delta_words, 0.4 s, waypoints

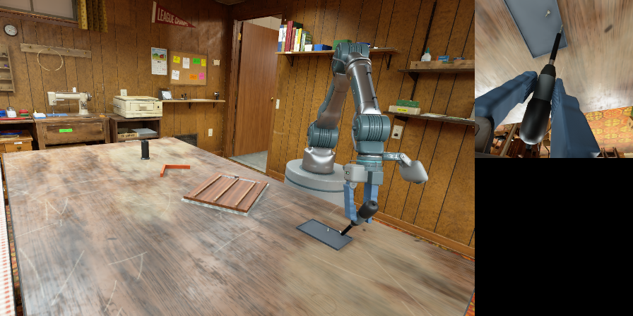R 381 346 672, 3 97 -22, 100 -1 9, 30. Base. Camera 1213, 2 28 96, 100 -7 0

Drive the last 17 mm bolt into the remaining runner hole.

R down 2 away 2 tipleft 1 close 9
